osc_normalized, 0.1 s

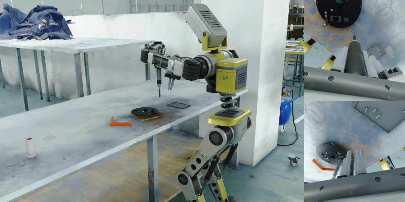R 466 -154 145, -1 39 -92, -73 -63 -26, 6. L 473 -49 238, -1 -1 -100, 53 -85 0, 30. Base. Camera -794 1528 649, 62 -73 -27, -77 -64 -3

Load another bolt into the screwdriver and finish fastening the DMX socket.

[-0.004, -0.058, -0.090, -0.053, 0.072, -0.247, 0.85, -0.013, -0.038, -0.013, 0.000, 0.000, 0.000, 0.63, 0.000, 0.000, 0.000]
